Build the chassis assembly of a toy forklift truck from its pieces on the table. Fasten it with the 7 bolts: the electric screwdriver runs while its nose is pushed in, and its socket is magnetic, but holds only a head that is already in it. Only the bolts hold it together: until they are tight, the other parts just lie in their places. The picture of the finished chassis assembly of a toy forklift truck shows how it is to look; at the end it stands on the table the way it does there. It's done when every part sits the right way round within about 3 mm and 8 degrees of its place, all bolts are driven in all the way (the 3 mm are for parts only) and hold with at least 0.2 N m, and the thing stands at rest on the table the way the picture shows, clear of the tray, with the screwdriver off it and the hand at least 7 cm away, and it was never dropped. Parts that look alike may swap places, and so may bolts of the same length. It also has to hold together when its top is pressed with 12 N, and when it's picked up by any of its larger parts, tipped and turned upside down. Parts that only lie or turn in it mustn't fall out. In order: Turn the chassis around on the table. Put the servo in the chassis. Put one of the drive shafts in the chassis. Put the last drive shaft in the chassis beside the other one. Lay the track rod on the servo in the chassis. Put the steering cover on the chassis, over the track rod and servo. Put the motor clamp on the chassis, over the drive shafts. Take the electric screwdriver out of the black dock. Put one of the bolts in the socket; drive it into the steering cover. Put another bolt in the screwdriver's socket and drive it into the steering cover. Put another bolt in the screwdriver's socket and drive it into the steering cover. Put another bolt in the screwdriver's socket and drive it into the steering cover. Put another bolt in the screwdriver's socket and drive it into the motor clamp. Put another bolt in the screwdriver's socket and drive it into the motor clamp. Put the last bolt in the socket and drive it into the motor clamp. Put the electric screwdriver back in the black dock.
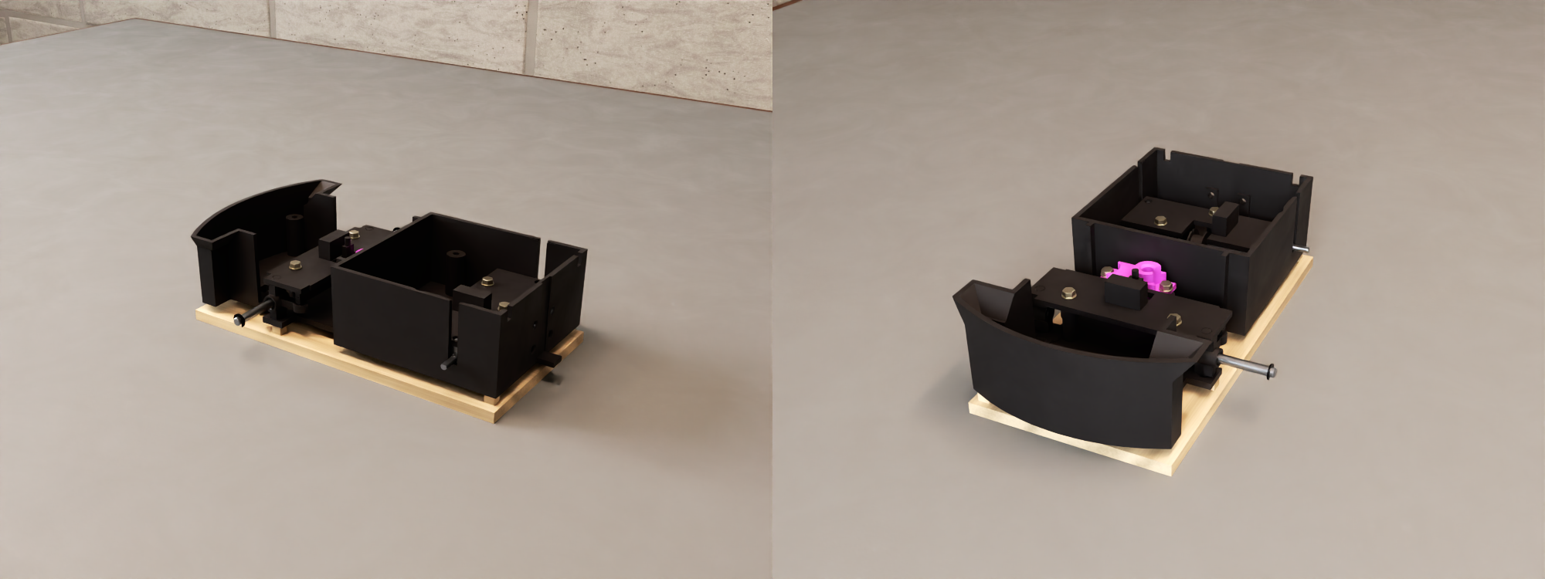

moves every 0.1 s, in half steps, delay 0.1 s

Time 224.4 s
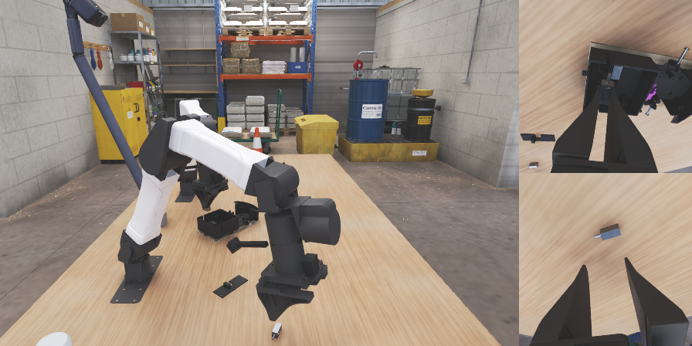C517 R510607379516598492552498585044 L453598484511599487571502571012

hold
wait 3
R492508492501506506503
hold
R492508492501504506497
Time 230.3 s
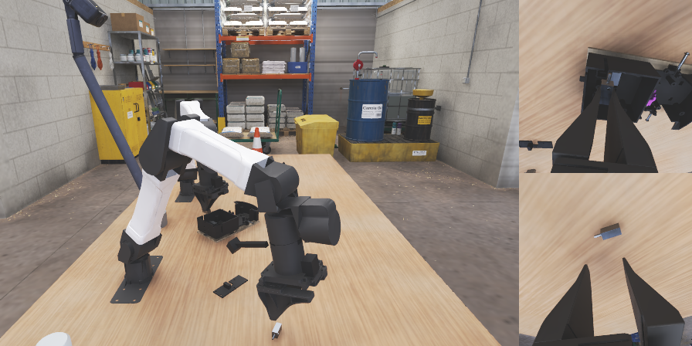C517 R510607379516598492553499585040 L454603485509599489570502571012

L502540499502502506500
L500530496
hold
hold
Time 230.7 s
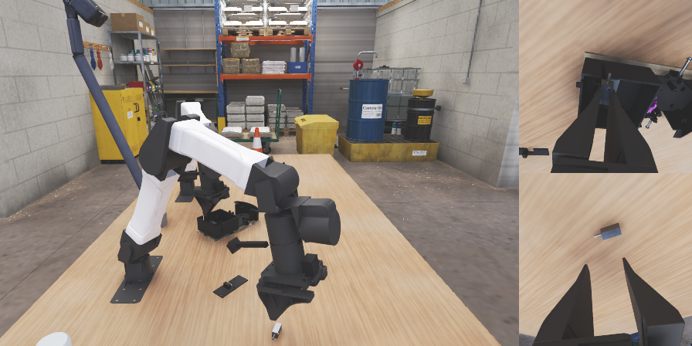C517 R510607379516598492553499585040 L454605486508599489570502571012

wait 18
L498520496
L496508491495500504500
L495498487493498503500
L493496483491498504500
L491496484
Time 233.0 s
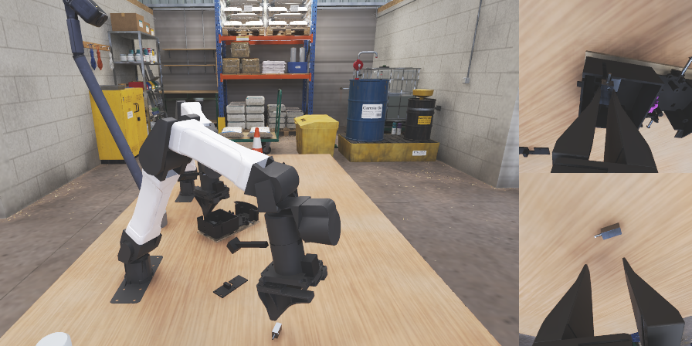C517 R510607379516598492553499585040 L454605485508599488570502571012

L490496482492496506500
hold
L496498491494498502500
L501498497498500501500
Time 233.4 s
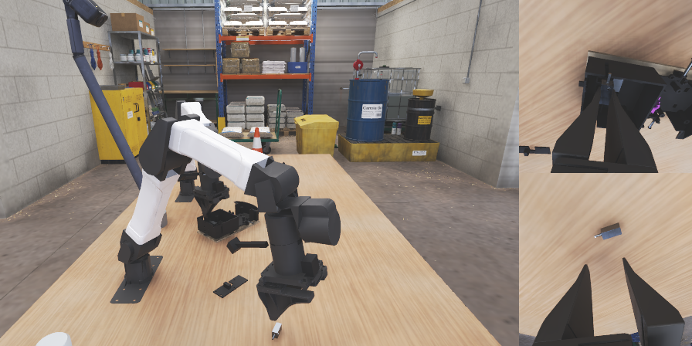C517 R510607379516598492553499585040 L453605485508599488570504572012

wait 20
L501500497
L501514497503502501500
L501526497505500502500
L501532497508500503500
L503536497
L503534497
hold
